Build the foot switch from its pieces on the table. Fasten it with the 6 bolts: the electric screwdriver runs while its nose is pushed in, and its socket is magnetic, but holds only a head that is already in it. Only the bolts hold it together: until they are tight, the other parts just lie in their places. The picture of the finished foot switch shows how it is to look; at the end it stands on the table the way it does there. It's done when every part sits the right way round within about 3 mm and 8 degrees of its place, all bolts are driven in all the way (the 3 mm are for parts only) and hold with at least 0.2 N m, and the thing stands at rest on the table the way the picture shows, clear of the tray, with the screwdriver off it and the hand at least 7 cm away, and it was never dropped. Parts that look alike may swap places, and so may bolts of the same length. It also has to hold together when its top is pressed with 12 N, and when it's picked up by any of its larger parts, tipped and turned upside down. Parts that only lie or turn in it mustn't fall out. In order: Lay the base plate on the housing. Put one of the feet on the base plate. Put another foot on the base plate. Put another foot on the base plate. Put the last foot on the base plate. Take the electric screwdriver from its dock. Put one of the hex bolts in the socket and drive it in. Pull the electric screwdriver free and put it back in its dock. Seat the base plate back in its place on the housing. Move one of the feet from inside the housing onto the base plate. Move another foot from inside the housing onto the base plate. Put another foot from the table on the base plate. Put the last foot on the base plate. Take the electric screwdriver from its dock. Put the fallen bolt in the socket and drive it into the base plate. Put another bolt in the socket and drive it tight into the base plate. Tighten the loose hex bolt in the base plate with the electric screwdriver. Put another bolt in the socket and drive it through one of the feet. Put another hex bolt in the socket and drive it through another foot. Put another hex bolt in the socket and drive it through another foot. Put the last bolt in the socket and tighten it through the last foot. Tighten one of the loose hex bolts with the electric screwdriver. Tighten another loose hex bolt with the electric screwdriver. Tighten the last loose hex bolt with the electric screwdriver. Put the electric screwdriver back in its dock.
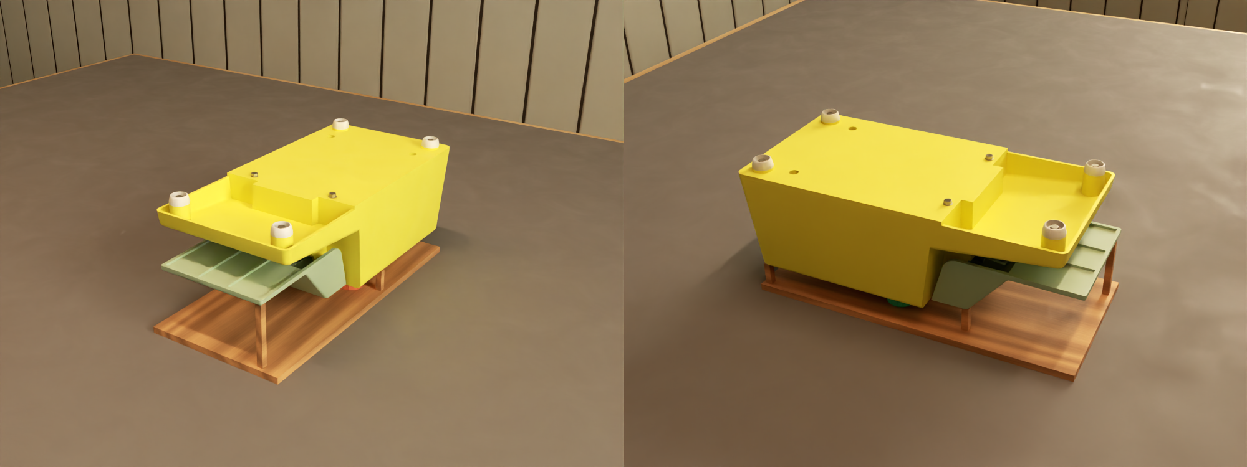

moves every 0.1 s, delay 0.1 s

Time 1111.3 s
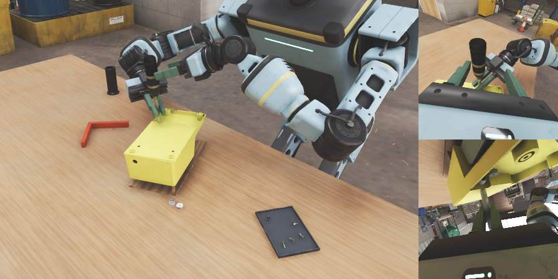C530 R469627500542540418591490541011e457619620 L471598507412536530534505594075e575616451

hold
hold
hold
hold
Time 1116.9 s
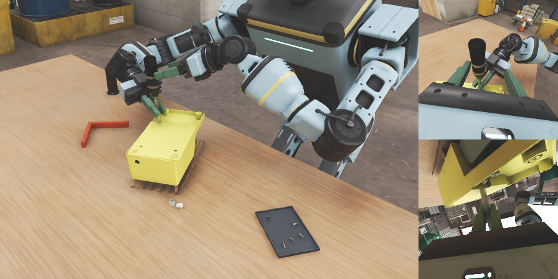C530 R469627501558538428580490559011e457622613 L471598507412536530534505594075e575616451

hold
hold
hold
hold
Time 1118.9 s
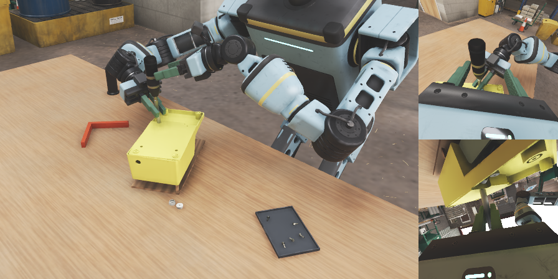C530 R469627501558538428580489559011e457622613 L471598507412536530534505594075e575616451

hold
hold
hold
hold
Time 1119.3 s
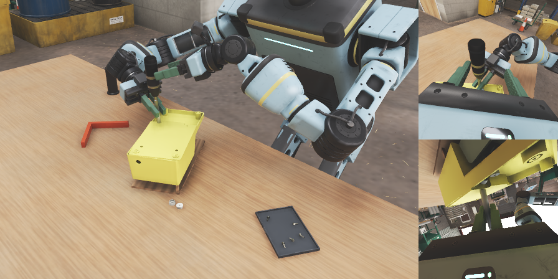C530 R469627501558538428580490559011e457622613 L471598507412536530534505594075e575616451

hold
hold
hold
hold
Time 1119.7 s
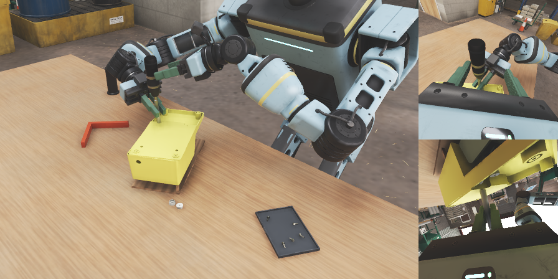C530 R469627501558538428580489559011e457622613 L471598507412536530534505594075e575616451

hold
hold
hold
hold
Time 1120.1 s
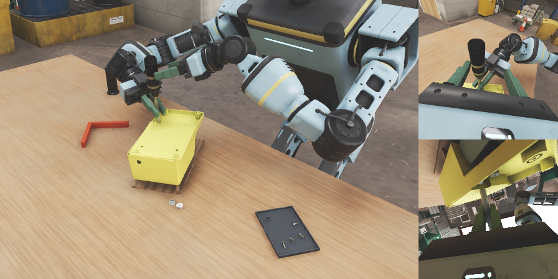C530 R469627501558538428580489559011e457622613 L471598507412536530534505594075e575616451

hold
hold
hold
hold
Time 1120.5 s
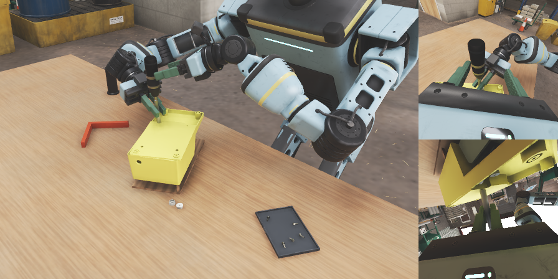C530 R469627501558538428580489559011e457622613 L471598507412536530534505594075e575616451

hold
hold
hold
hold
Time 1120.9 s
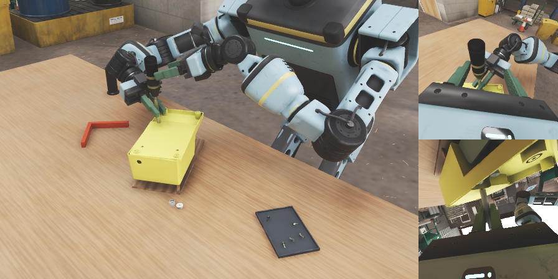C530 R469627501558538428580489559011e457622613 L471598507412536530534505594075e575616451

hold
hold
hold
hold
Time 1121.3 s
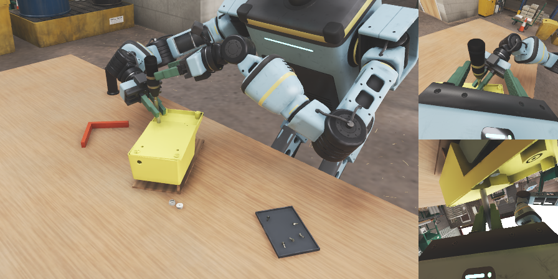C530 R469627501558538428580490559011e457622613 L471598507412536530534505594075e575616451

hold
hold
hold
hold
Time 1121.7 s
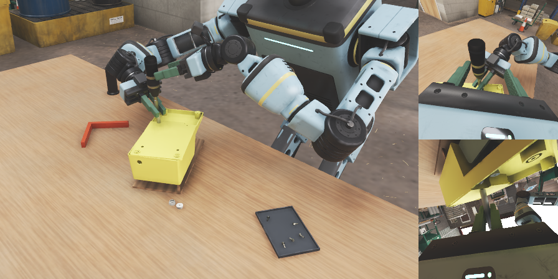C530 R469627501558538428580489559011e457622613 L471598507412536530534505594075e575616451

hold
hold
hold
hold
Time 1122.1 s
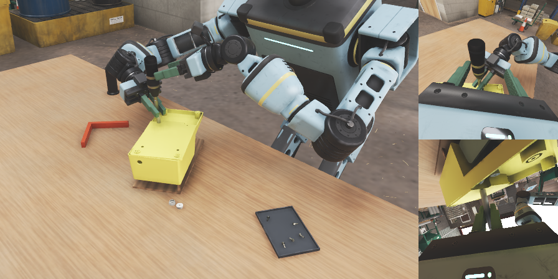C530 R469627501558538428580489559011e457622613 L471598507412536530534505594075e575616451

hold
hold
hold
hold
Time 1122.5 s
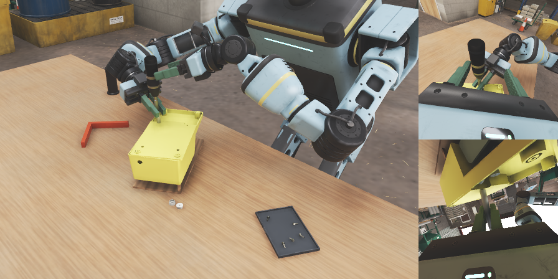C530 R469627501558538428580490559011e457622613 L471598507412536530534505594075e575616451

hold
hold
hold
hold
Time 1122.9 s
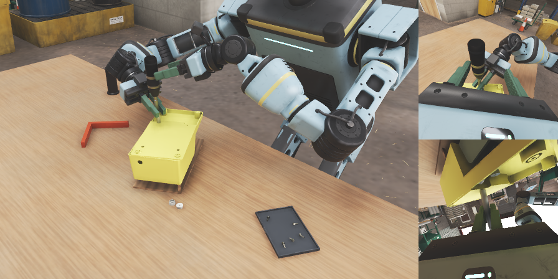C530 R469627501558538428580489559011e457622613 L471598507412536530534505594075e575616451

hold
hold
hold
hold
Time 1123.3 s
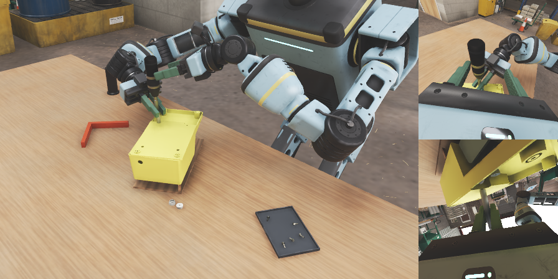C530 R469627501558538428580490559011e457622613 L471598507412536530534505594075e575616451

hold
hold
hold
hold
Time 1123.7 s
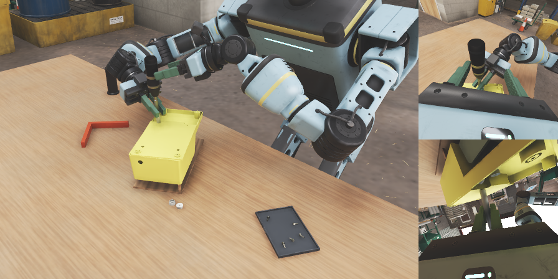C530 R469627501558538428580490559011e457622613 L471598507412536530534505594075e575616451

hold
hold
hold
hold
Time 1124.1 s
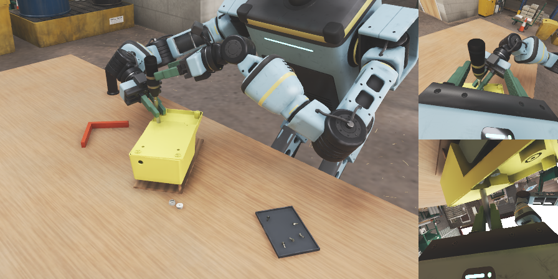C530 R469627501558538428580490559011e457622613 L471599507412536530534505594075e575616451

hold
hold
hold
hold
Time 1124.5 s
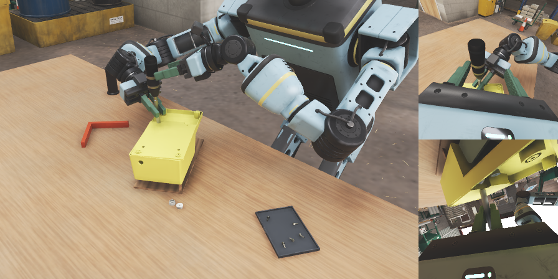C530 R469627501558538428580489559011e457622613 L471599507412536530534505594075e575616451

hold
hold
hold
hold
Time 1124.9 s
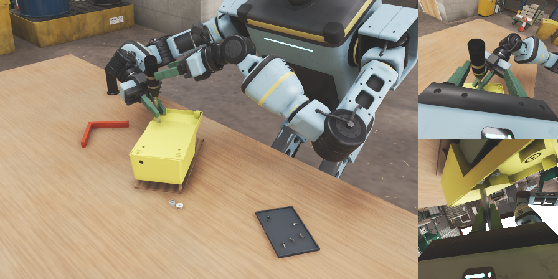C530 R469627501558538428580489559011e457622613 L471598507412536530534505594075e575616451

hold
hold
hold
hold
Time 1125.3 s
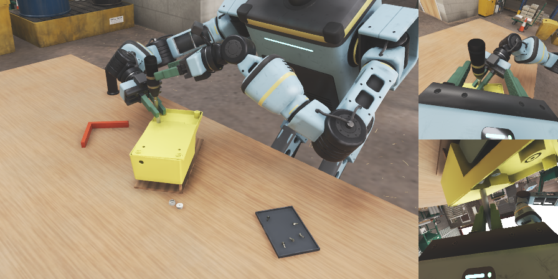C530 R469627501558538428580489559011e457622613 L471599507412536530534505594075e575616451

hold
R502500500500494500500
R503500501500487500500
R503500501500483500500
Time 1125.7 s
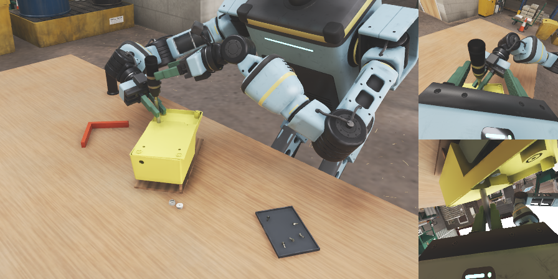C530 R469627501562538432576489564011e457622612 L471598507412536530534505594075e575616451

R503500502500483500500
R503500502500483500500
R503500502500482500500
R503500502500482500500
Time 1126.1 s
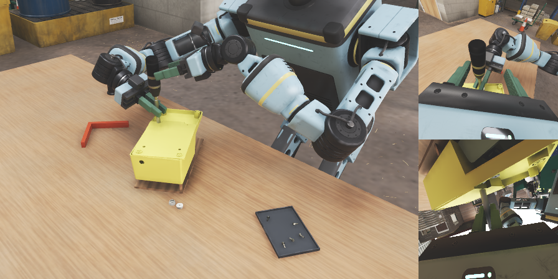C530 R470627502578538450557489581011e457621601 L471598507412536530534505594075e575616451

R503500502500483500500
R503500502500483500500
R503500502500482500500
R503500503500482501500
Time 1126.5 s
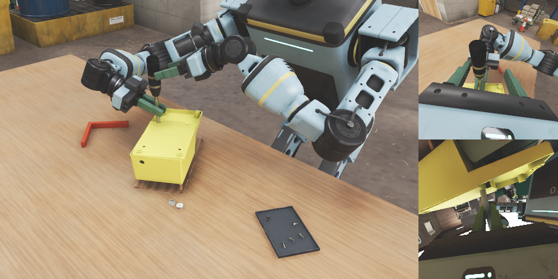C530 R471627504588537472534489593011e457619588 L471598507412536530534505594075e575616451

R503500503500483501500e503486472
R502500502501489500500
hold
R501500500500499500500
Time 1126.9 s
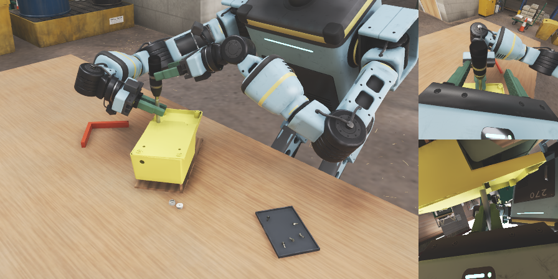C530 R471627505592538490515489598011e458614577 L471599506412536530534505594075e575616451

hold
hold
hold
hold
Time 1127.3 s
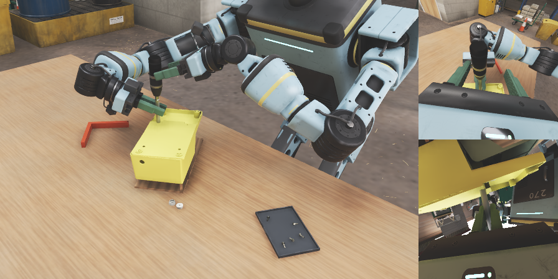C530 R471627505592538490515490598011e459614577 L471599507412536530534505594075e575616451

hold
R501500499
hold
hold
